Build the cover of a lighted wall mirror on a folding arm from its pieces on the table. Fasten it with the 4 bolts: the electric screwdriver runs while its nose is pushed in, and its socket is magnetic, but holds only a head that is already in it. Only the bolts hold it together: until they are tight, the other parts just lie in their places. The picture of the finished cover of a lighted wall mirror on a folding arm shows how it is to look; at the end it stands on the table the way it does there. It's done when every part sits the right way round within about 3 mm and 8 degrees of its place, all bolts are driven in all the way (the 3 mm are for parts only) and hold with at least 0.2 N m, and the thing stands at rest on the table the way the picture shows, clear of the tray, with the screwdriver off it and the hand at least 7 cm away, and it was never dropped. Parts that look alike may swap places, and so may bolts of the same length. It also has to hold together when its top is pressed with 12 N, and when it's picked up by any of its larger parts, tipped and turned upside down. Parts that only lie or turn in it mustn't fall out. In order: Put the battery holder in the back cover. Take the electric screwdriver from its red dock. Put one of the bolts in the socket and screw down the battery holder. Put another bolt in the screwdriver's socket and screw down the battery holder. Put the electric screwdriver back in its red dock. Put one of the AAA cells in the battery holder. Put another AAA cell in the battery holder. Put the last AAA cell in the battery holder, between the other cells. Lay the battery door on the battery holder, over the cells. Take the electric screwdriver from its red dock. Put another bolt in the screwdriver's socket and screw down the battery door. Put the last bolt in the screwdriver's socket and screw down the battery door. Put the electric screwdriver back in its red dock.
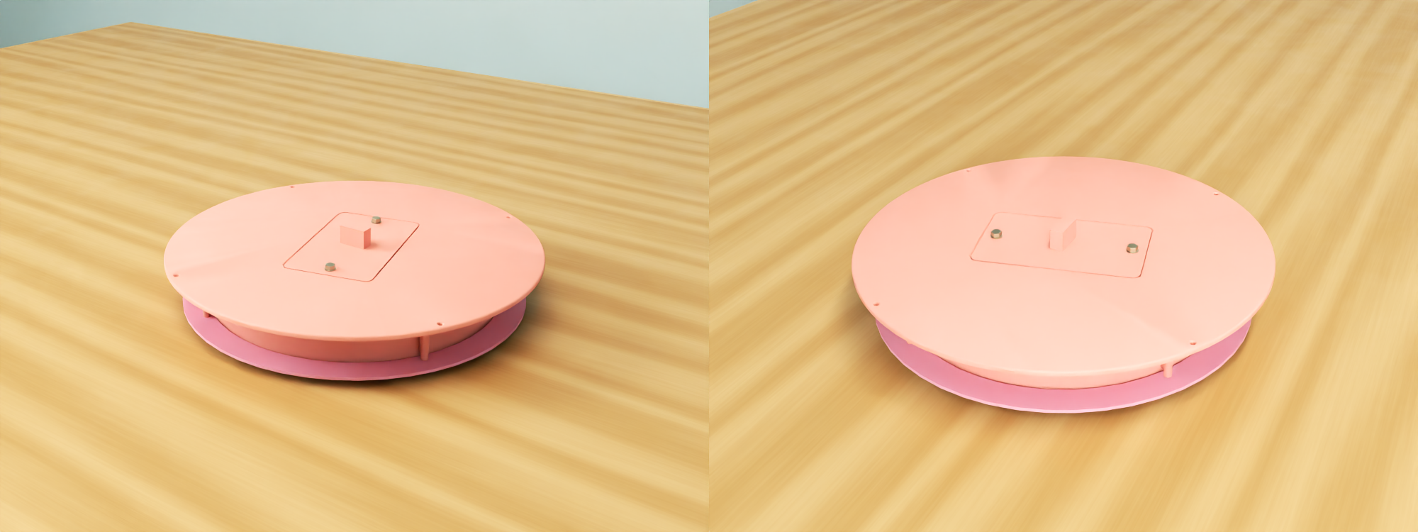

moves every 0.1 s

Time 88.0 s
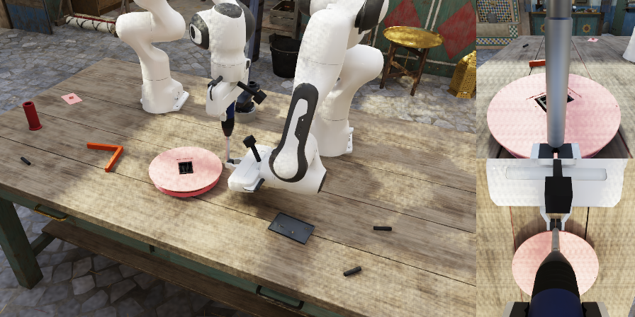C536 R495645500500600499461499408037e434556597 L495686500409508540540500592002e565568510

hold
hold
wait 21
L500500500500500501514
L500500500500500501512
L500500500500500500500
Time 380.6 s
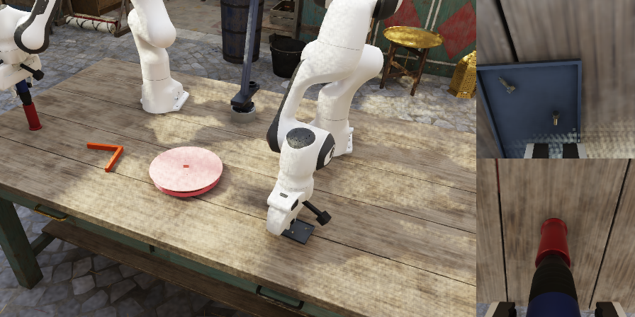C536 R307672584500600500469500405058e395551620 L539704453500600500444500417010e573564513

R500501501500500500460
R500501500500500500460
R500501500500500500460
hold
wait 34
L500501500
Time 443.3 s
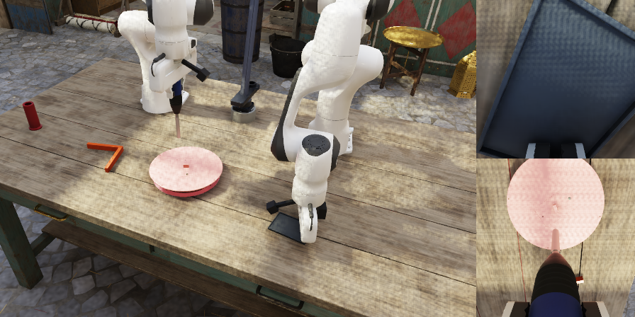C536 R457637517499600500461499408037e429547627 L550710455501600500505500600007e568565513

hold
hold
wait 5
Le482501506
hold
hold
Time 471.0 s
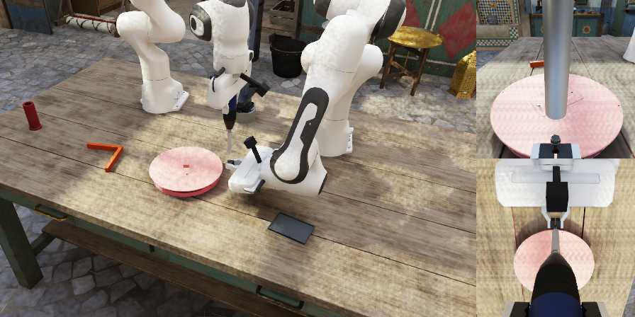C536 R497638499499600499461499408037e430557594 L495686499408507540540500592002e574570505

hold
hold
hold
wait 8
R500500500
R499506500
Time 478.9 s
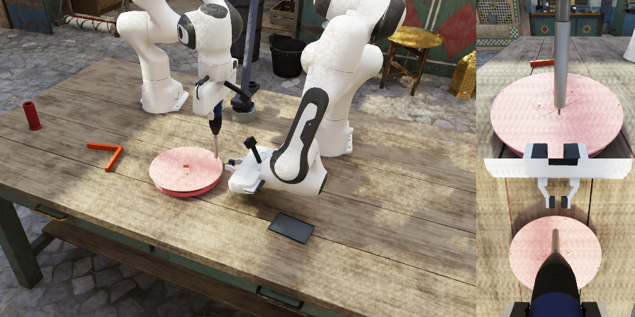C536 R484647506500600499461499408037e428552603 L495686499408508540540500592011e574570506

R457509532 L489504507497500492500
R458509530 L485508509495500488497
R461511526 L482509512493500485500
R466513524 L481509512492500483497
R476515519 L480510512492500483500
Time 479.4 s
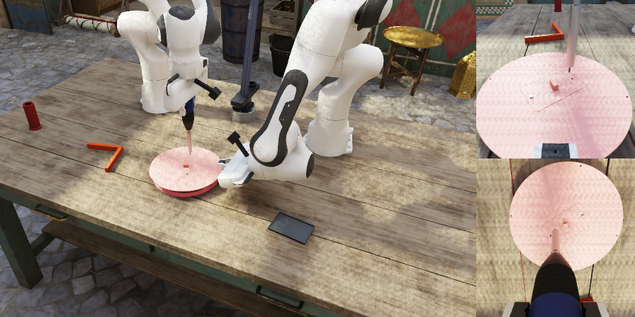C536 R463653521500600499461499408037e428548621 L487690504413531538540500592000e567565514

R486514512 L480511512492500483500
R493512506 L482512511494500487500
R498510502 L484513509496500492500
R500507501 L490513505
L494510504
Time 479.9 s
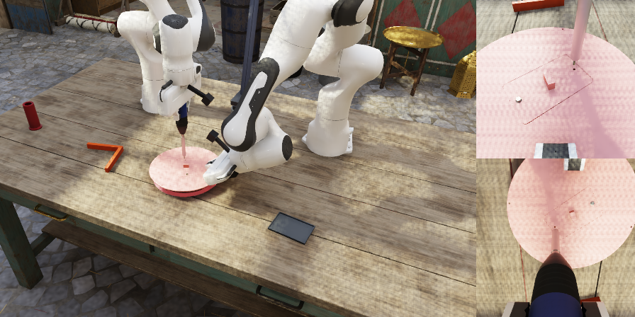C536 R459660524499600499461499408037e428548621 L479696509421550535540500592000e559565517

L497507501
L499504501
L500502500
L500502500
L500503500
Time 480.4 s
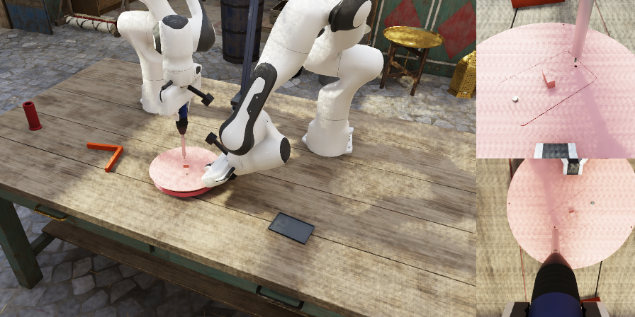C536 R459660524499600499461499408037e428548621 L478699509421550535540500592000e558567515

L500503500
L500502500
L500502501
hold
L500503500
L500503500
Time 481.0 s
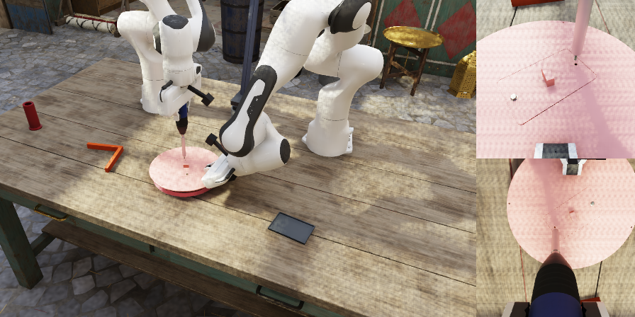C536 R459660524499600499461499408037e428548621 L478700509421550534540500592000e557568514

hold
hold
hold
hold
hold
hold
hold
hold
L501503501500500499500
hold
hold
L500503500
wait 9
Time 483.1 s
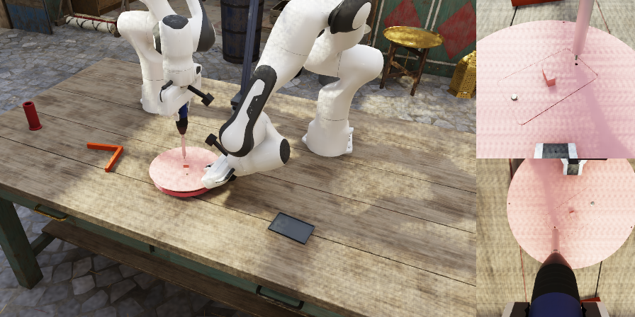C536 R459660524499600499461499408037e428548621 L478700509421550535540500592000e557568514

hold
hold
hold
hold
hold
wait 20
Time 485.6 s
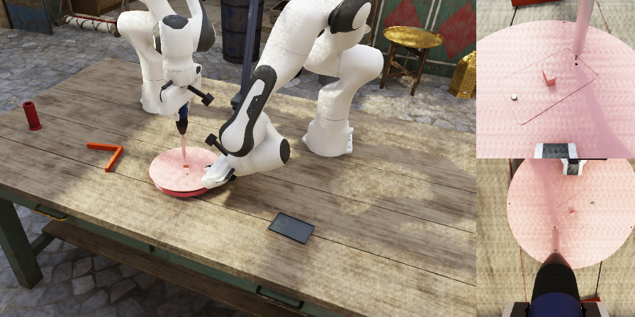C536 R459660524499600499461499408037e428548621 L478700509421550535540500592000e557568514

hold
hold
hold
hold
hold
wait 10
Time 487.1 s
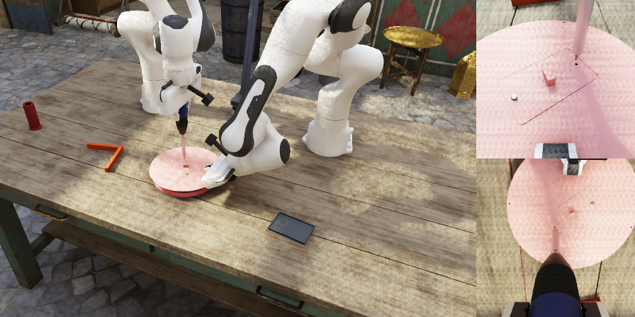C536 R459660524499600499461499408037e428548621 L478700509421550535540500592000e557568514

hold
hold
hold
hold
hold
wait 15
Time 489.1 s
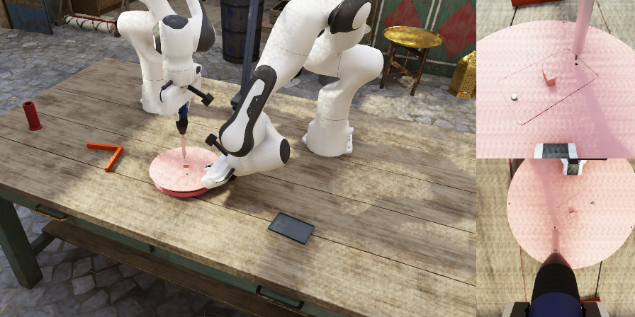C536 R459660524499600499461499408037e428548621 L478700509421550535540500592000e557568514

hold
hold
hold
hold
hold
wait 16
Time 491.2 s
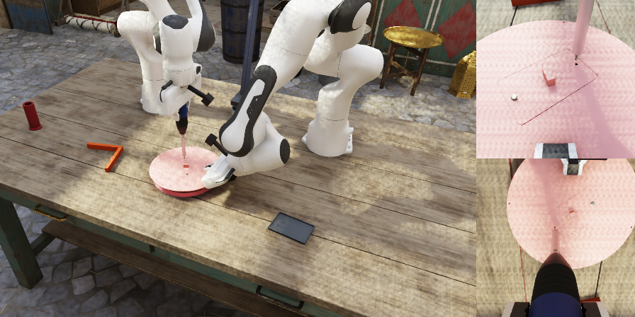C536 R459660524499600499461499408037e428548621 L478700509421550535540500592000e557568514

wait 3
R500500500
R501501500
R501502500
R501502500
R500502500
R500502500
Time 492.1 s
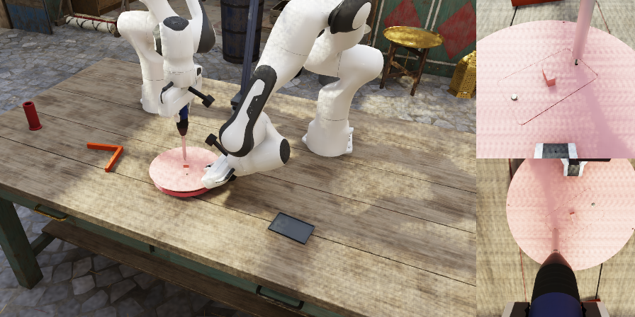C536 R459661524499600499461499408037e428548620 L478700509421550535540500592000e557568514

R500502500
R500502500
hold
hold
hold
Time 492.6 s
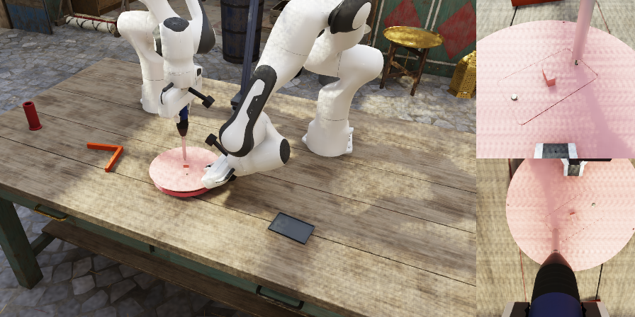C536 R459662524499600499461499408037e428548619 L478700509421550535540500592000e557568514

hold
hold
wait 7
R500499500
R500497500
R501495500
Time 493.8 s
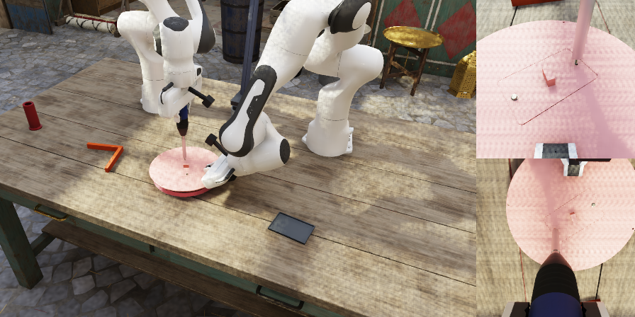C536 R459661524499600499461499408037e428548620 L478700509421550535540500592000e557568514

R501494500
hold
hold
hold
hold
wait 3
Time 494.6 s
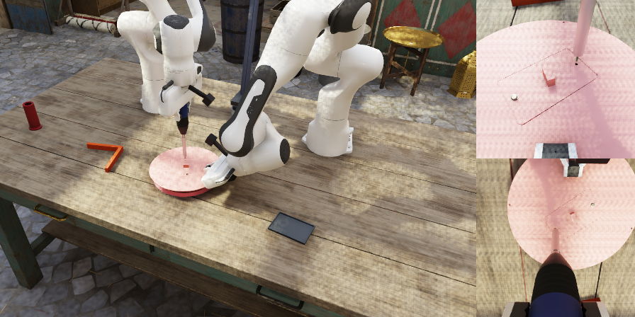C536 R460660524499600499461499408037e428548621 L478700509421550535540500592000e557568514

hold
hold
hold
hold
hold
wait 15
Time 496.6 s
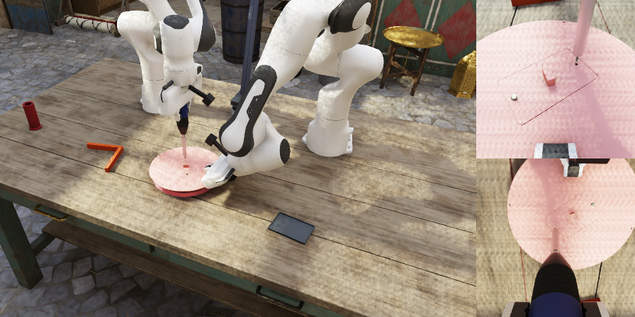C536 R460660524499600499461499408037e428548621 L478700509421550535540500592000e557568514

hold
hold
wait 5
R500500500
R499501501
R499502501
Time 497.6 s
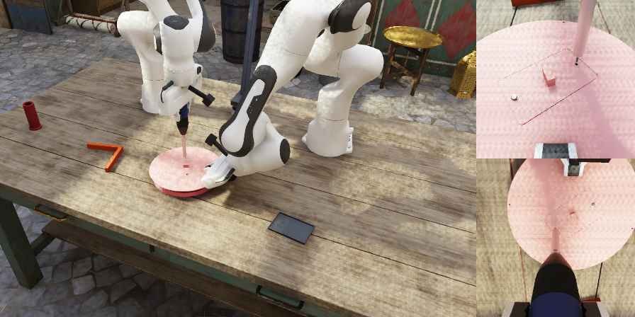C536 R459660524499600499461499408037e428548621 L478700509421550535540500592000e557568514

hold
R500502500
R500502500
R500502500
R500501500
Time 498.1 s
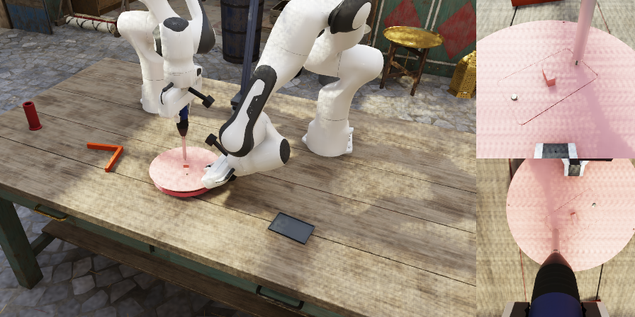C536 R459662524499600499461499408037e428548620 L478700509421550535540500592000e557568514

R500502500
hold
hold
hold
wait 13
R500501500
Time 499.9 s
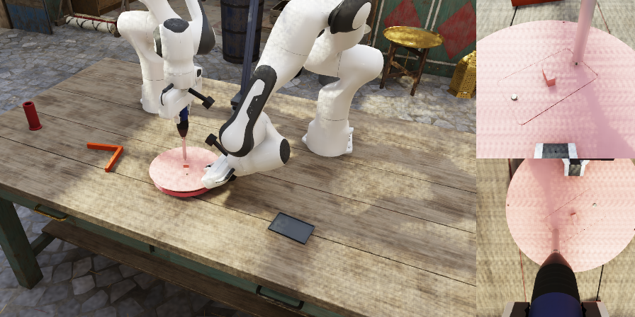C536 R459662524499600499461499408037e428548619 L478700509421550535540500592000e557568514

R500503500
R500504500
R500503500
R500504500
hold
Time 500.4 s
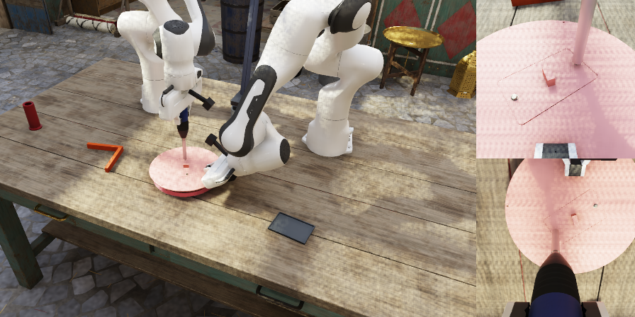C536 R459663524499600500461499408037e428548618 L478700509421550535540500592000e557568514

R499504500
R499505501
hold
R500504501500500500500
hold
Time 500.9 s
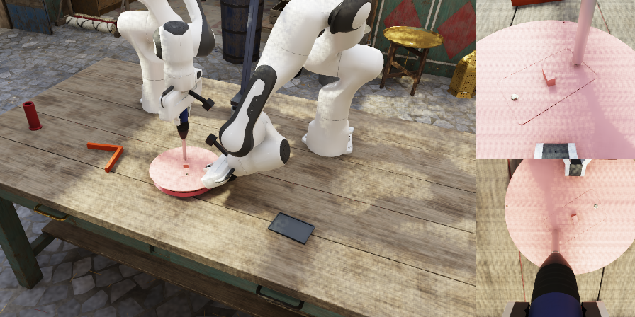C536 R459664524500600500461499408037e427548618 L478700509421550535540500592000e557568514

hold
hold
R500504501
hold
hold
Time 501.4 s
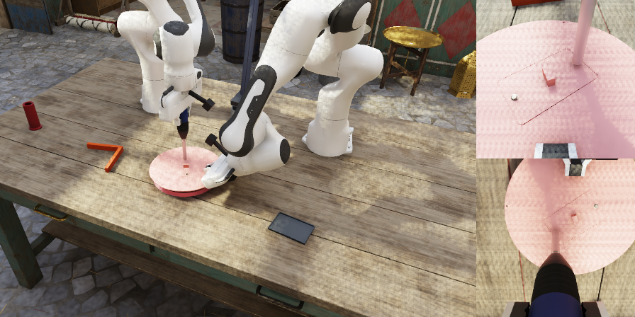C536 R459664524499600500461499408037e427548617 L478700509421550535540500592000e557568514

R500504501
hold
hold
R500504501
hold
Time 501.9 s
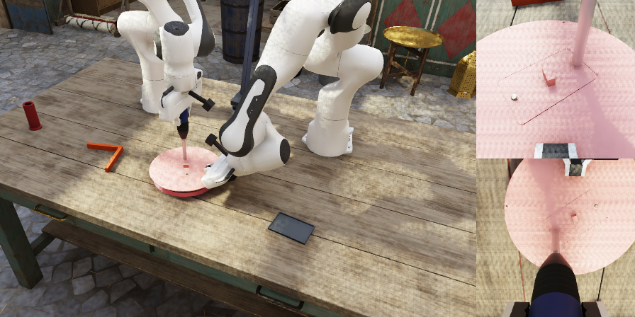C536 R459664524499600500461499408037e427548617 L478700509421550535540500592000e557568514

hold
R500504501
hold
hold
R500504501
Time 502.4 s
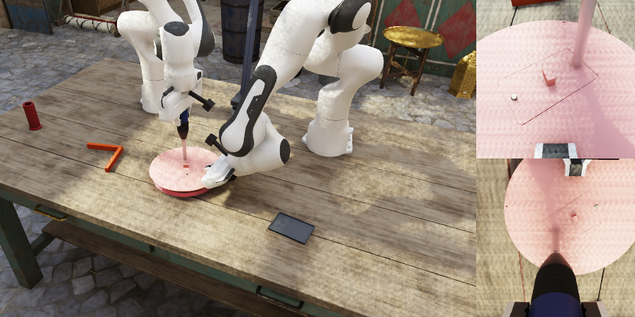C536 R459664524499600500461499408037e427548617 L478700509421550535540500592000e557568514

hold
hold
R499504501
hold
R500505501
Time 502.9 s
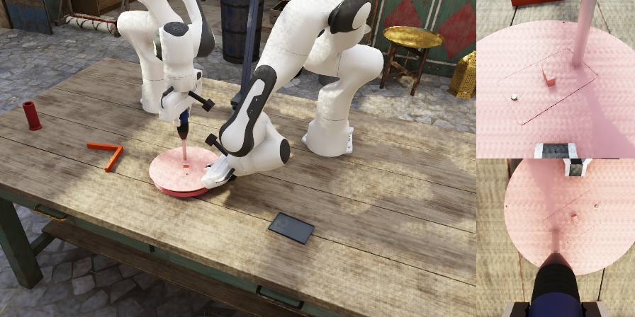C536 R459665524500600500461500408037e427548617 L478700509421550535540500592000e557568514

hold
hold
hold
hold
hold
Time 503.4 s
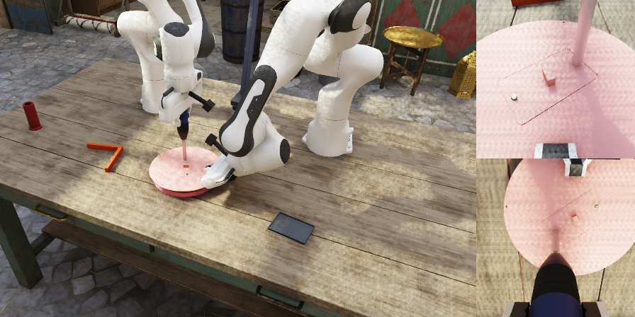C536 R459665524499600500461499408037e427548617 L478700509421550535540500592000e557568514

hold
hold
hold
hold
hold
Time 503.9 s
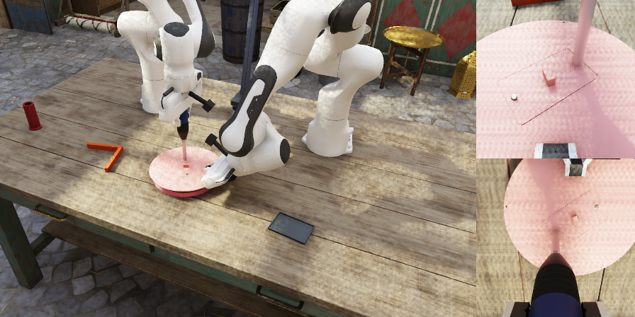C536 R459665524499600500461499408037e427548617 L478700509421550535540500592000e557568514

hold
hold
hold
hold
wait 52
R500502500
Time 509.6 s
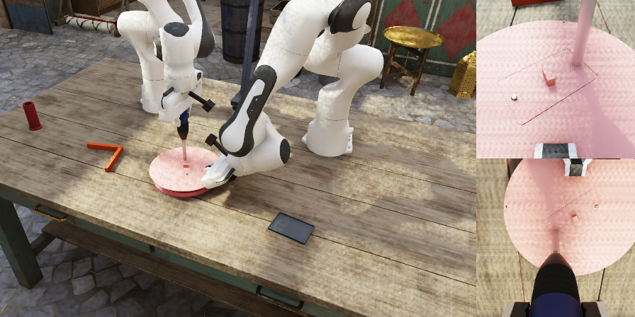C536 R459665524499600500461499408037e427548617 L478700509421550535540500592000e557568514

R500498500
R500494500
R500493501
R500489500
R500486500
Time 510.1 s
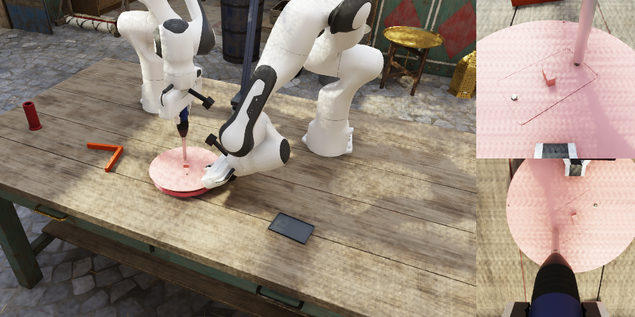C536 R459662524500600500461500408037e428548619 L478700509421550535540500592000e557568514

R499479499
R499472499
R494467501 L501500501
R485468505 L501496500
R471476508 L506489496
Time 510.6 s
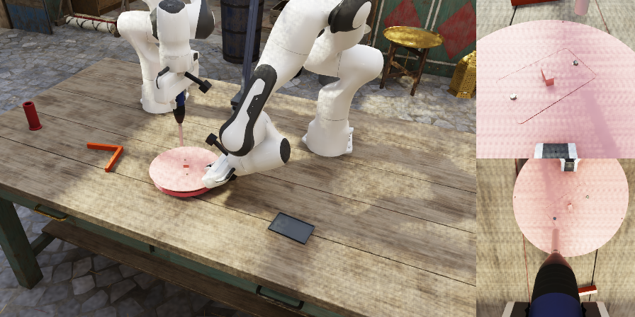C536 R456648525499600499461499408037e429547630 L478699509421551535540500592000e558567515

R458487511 L515484492
R451496513 L523482489
R449499513 L526480488500500500540
R447498513 L527477487
R445496512 L526475486501500501500
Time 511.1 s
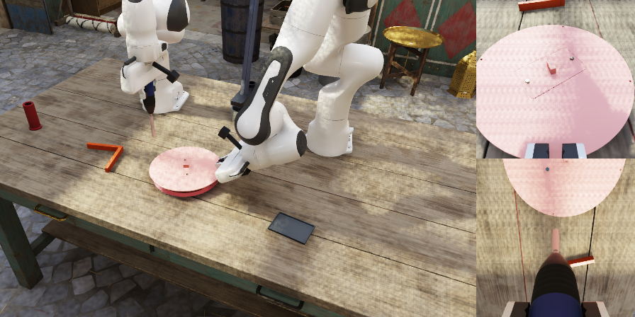C536 R431645531500600500461500408037e428547641 L489689504421551534540500592016e565558524

R444496512 L525473485501501502500
R444497512 L524471484501501502500
R445498512 L519474486501500502500
R446499512 L512481491
R447499513 L506489496501501501500
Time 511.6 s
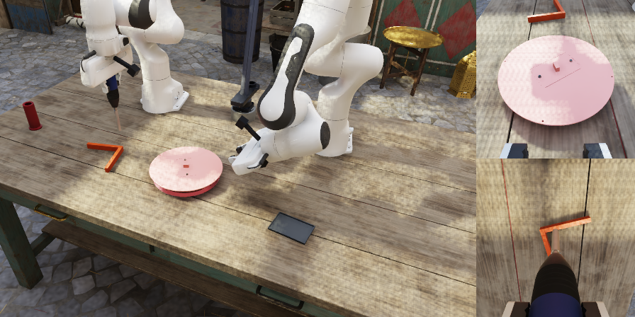C536 R402644537500600500461500408037e426547646 L500676497420548535539500592040e572552536

R448498513
R449497516
R450496520
R450495524e502500502
R450496525
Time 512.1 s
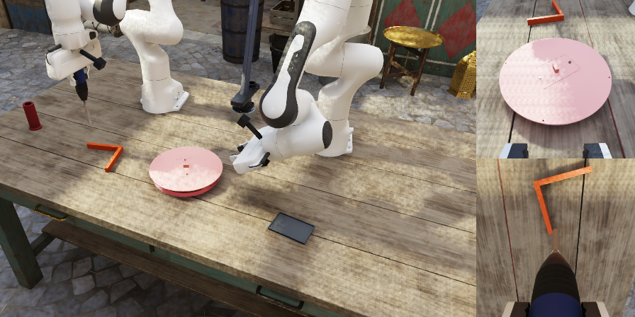C536 R378643545500600500461500408037e425547646 L501675497420548536540500592040e573551536

R452497527
R454497529
R454496531
R454497533
R454498532
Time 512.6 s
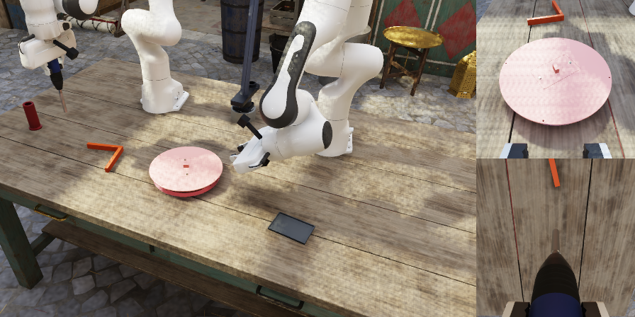C536 R350641562500600500462500408037e424548647 L501675497420548536540500592040e573551536

R454499530
R453498528
R451497527
R451497526
R451499525
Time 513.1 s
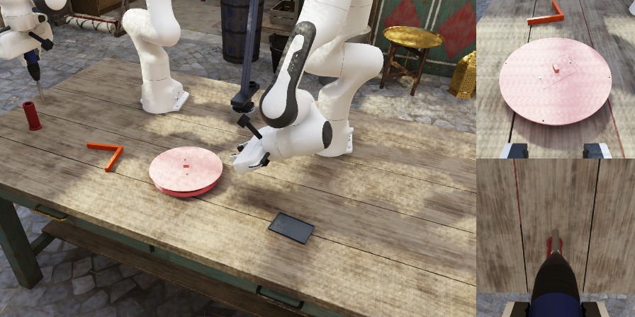C536 R325641577500600500461500408037e417547642 L501675497420548536540500592040e573551536

R455501523
R460503521
R471510514
R486520506
R496528500
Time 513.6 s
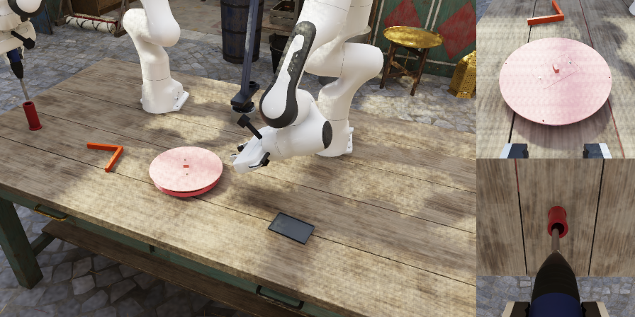C536 R308645586500600500461500408037e407547633 L501675497420548536540500592040e573551536

R500531499
R501532500
R500532500
R500528499
R500521498
